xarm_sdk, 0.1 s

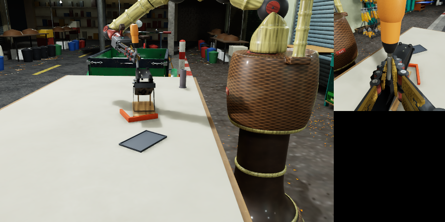R 645 -30 232, -58 72 -37, 78 63 0, 11. Base. Camera 455 1289 400, 3 -95 -31, -100 -3 1
arm.set_servo_cartesian([644.9, -30.0, 232.3, -179.6, -68.0, 128.6])
arm.set_gripper_position(71)
base.move(0.0, 0.0, 0.0)

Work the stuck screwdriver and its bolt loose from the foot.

arm.set_servo_cartesian([645.0, -30.2, 232.1, -182.4, -67.8, 131.2])
arm.set_gripper_position(297)
base.move(-0.1, 0.0, 0.0)
